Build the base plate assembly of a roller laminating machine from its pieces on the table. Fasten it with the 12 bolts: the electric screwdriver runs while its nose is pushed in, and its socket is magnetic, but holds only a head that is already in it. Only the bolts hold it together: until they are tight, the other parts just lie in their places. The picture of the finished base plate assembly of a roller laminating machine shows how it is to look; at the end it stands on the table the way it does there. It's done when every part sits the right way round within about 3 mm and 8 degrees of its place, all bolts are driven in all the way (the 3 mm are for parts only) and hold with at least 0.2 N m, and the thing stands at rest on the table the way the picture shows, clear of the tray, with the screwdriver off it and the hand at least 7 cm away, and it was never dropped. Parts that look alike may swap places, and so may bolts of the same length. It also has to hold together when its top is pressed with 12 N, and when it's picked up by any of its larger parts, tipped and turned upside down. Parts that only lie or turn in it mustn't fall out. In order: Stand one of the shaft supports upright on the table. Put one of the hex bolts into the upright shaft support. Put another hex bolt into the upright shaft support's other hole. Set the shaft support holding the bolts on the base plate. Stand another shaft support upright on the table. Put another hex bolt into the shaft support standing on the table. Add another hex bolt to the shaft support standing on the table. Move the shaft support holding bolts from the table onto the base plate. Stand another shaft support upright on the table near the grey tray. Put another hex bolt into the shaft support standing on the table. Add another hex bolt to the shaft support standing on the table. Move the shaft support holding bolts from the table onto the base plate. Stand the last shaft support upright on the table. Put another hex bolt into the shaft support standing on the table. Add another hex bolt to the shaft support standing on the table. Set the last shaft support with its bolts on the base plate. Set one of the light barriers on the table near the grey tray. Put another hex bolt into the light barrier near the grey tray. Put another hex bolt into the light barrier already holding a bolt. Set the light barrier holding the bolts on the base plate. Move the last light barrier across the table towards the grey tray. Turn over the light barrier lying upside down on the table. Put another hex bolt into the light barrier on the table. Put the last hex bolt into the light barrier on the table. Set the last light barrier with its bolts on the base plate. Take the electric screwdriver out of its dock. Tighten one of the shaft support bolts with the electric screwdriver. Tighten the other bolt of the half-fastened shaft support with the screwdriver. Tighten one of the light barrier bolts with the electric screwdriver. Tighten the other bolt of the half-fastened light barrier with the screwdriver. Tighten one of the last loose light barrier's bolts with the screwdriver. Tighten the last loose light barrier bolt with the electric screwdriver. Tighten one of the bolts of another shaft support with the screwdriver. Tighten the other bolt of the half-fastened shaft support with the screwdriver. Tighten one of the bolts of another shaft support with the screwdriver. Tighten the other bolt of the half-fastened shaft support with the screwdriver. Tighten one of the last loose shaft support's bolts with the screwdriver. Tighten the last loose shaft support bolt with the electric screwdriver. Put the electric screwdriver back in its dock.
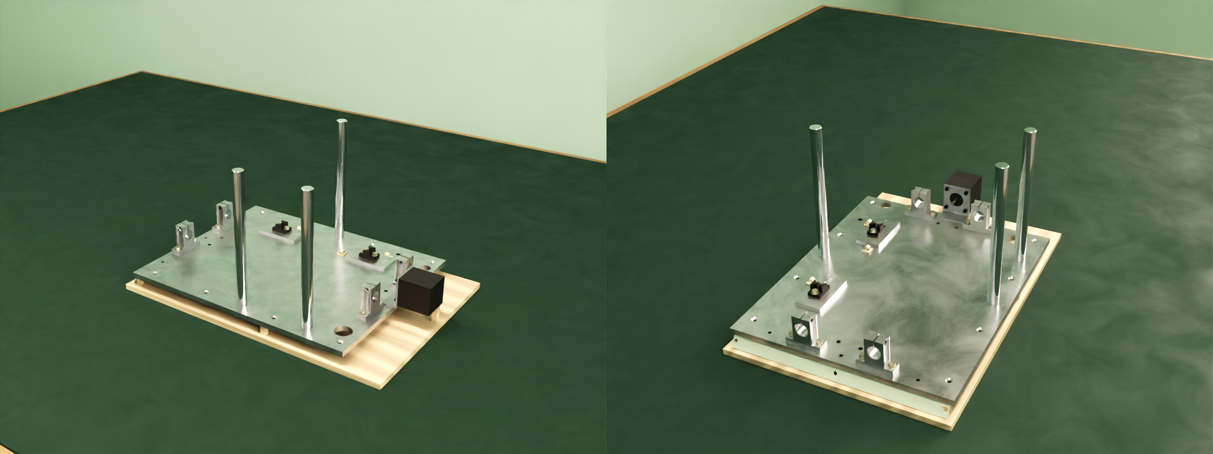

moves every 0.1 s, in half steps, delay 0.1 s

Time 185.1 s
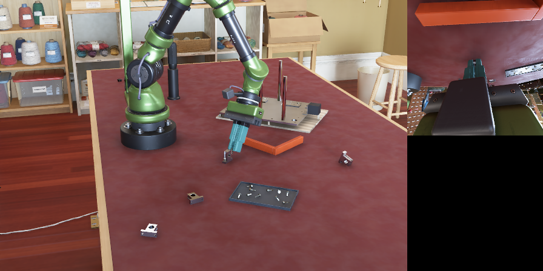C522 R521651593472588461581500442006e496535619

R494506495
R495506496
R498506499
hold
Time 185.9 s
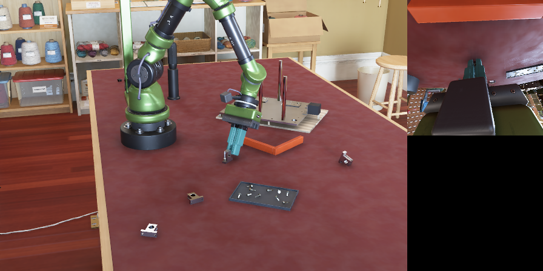C522 R520653592472588461582500442006e497536618

hold
R500502497
hold
R503500500
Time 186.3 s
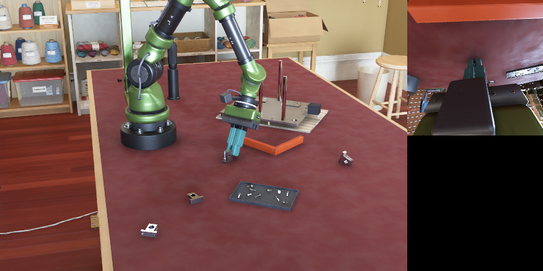C522 R520654592472588461582500442006e497536618

hold
hold
R499502502
hold
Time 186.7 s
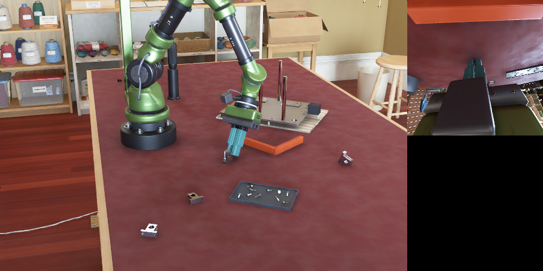C522 R520654592472588461582500442006e498536618

hold
hold
hold
hold
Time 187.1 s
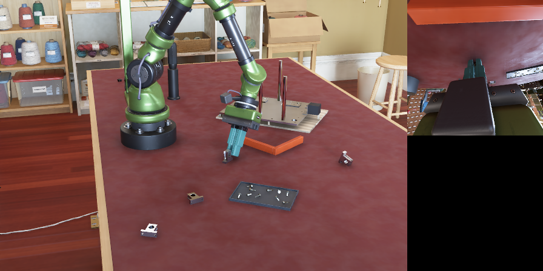C522 R520654592472588461582500442006e498536618

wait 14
R498502499
R500504497500500500506
hold
R500502500
hold
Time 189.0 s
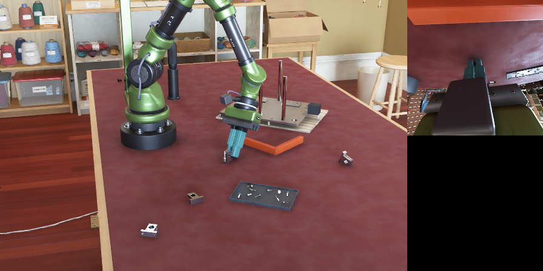C522 R520654592472588461582500442012e498536618

hold
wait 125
R500496500
R502492501
R502486504
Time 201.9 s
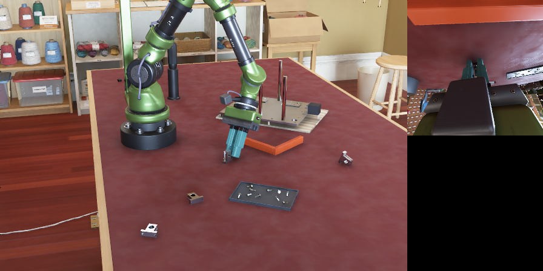C522 R520654592472588461582500442012e498536618

R502480507500500500514
R503472505498504499500
R505466504498510496500
R503470500494520492500
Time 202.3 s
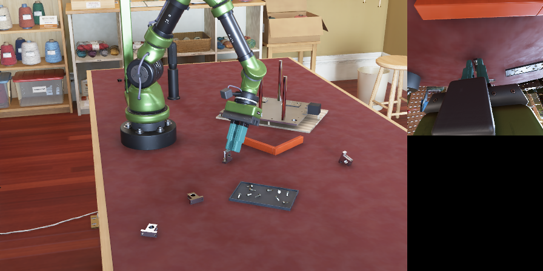C522 R521648593472588461580498440026e493533620

R499474494489532486500
R496480489484542482500
R493486487481550479500
R493490487481554476500
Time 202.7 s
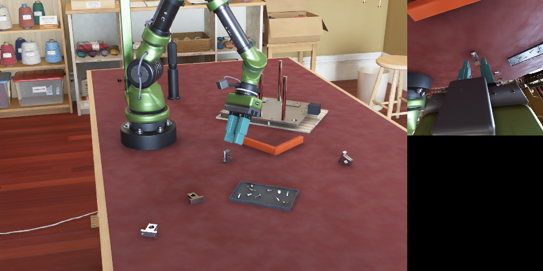C522 R520644591472587459558482420026e490532621

R490490487479556475500
R490492487479554475500
R491494485479554475500
R491496485479556475500
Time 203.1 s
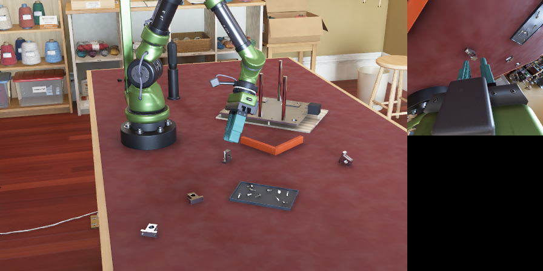C522 R518642589471586458522463410026e488531622

R490496487479556475500
R490496487480554474500
R491496485480554474500
R491496485479554475500
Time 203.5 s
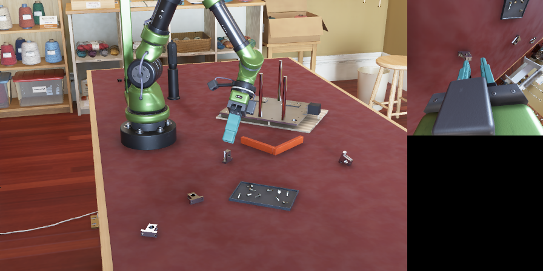C522 R516641585471585457472449418026e488530623

R492498488479554475500
R492500488479554475500
R490500487479554472500
R490500487479554472500
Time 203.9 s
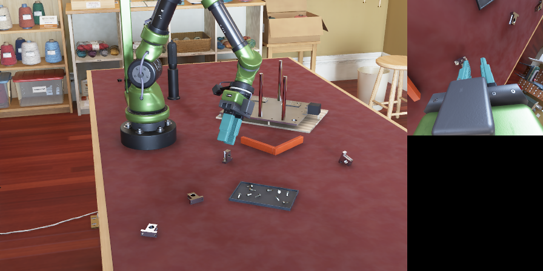C522 R514641582469584456434448446026e488530624

R492500488479554472500
R492502488477554474500
R490502487477554474500e504502495
R489502488479554472500
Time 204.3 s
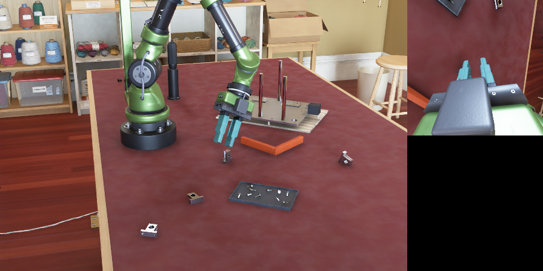C522 R513641580469583455412456480026e488531624

R489502488479554472500
R490504490477554471500
R490504490476552473500
R490506490477550474500
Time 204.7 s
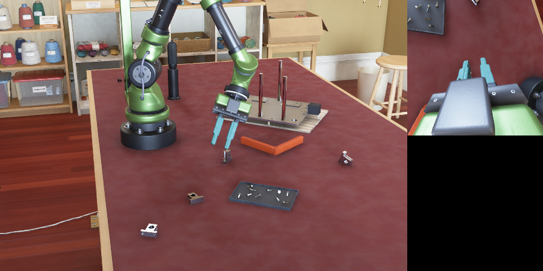C522 R510642577468582454406479528026e489531624

R490508490482546475500
R494510492485538480500
R497510495489528486500
R498508496492518491500
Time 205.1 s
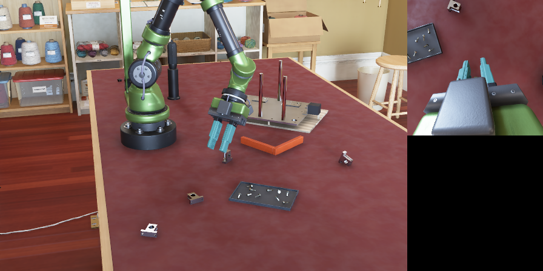C522 R509643576467582453415495553026e491532624

R498506499
R500504500498502499500
hold
hold
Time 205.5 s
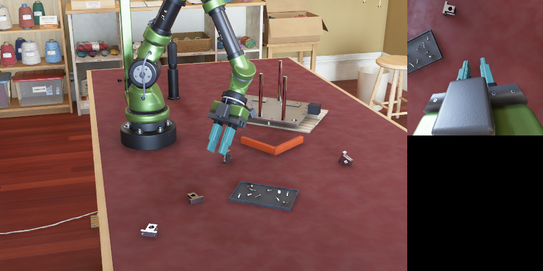C522 R509645575467582453418500558026e492532625

hold
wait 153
R499500502501500498500
R505498507507500495500
R511496514513500490500
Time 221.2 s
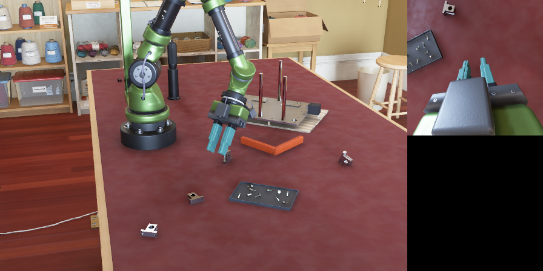C522 R509644576468583455418500558026e491532624

R521494528523498485500
R528494538530498478500
R531490541535498477500
R530488540533498478500
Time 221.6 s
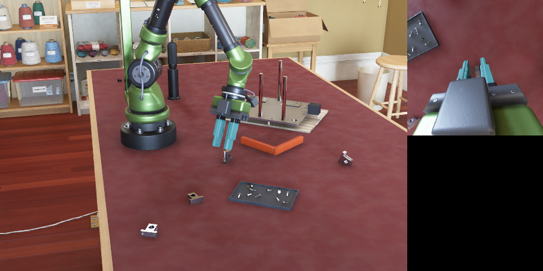C522 R515643584483595475417499556026e482528623

R523490532525498482500
R515494520516500487500
R507496511508500494500
R502498504504500498500
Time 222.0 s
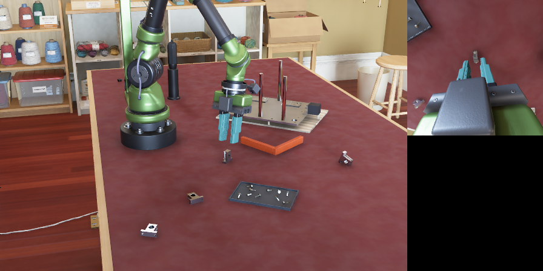C522 R518641588490598485417500556026e478527622

hold
hold
hold
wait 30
R500502500499500502500
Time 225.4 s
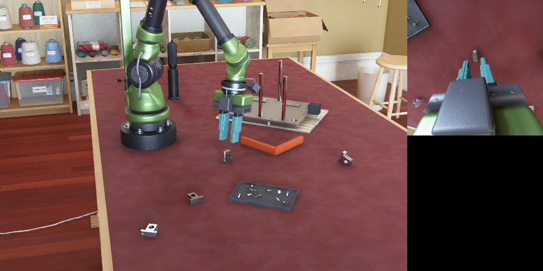C522 R518641588490599486417500556026e478527622

R500510497495500503500
R500518497489500507500
R495528496484500510500
R494532495483500512500
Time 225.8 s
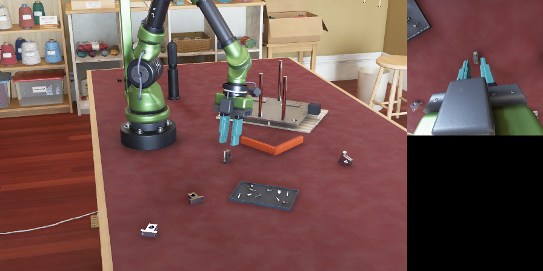C522 R517645587485597479417500556026e483529622

R494530495485500509500
R495522496491500505500
R497516495
R498510496499500502500
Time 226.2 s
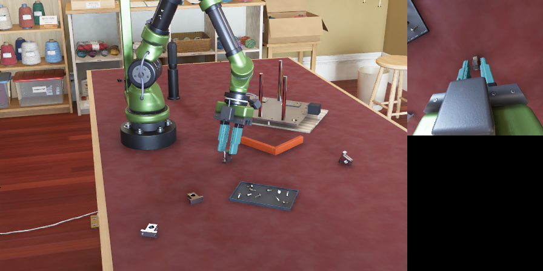C522 R516650586481594472417500556026e489531623

hold
hold
R500500500500500500480
hold
hold
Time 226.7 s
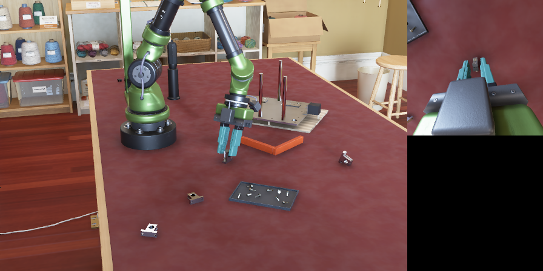C522 R516651586481594472417500556026e490531623

hold
hold
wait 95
R500498500
R502494501
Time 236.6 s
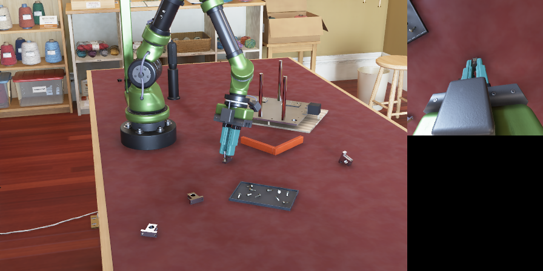C522 R516651586481594472417500556011e490531623

R502486501
R500476500
R502466504
R506456508
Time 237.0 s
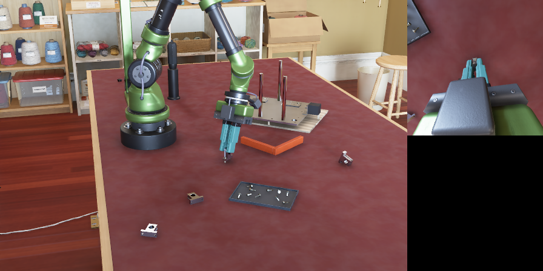C522 R516647586481594472417500556011e486530624

R513450519
R521448535
R527450553499500502500
R534452566497500500500
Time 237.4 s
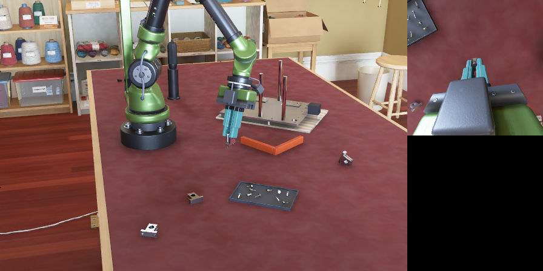C522 R520636592481594471417500556011e478527627

R536456579
R536462589499498502500
R532470593499498502500
R527476597
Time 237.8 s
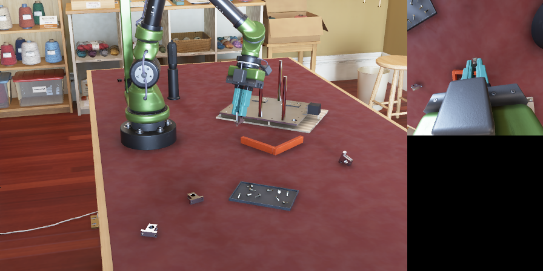C522 R527627609481593469417501555011e477527630

R521480597500498500500
R517484596
R510486598500498500500
R499488600500498500500
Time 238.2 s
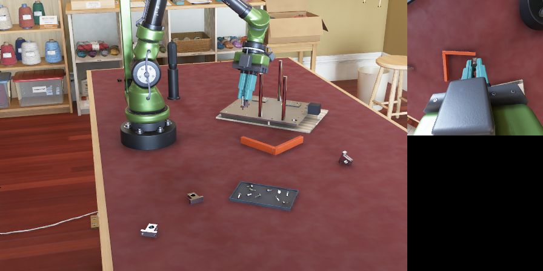C522 R532622633481593468416502554011e479527634

R489490599500498500500
R483490600500498500500
R476494599500496500500
R472498598502496501500e513506519
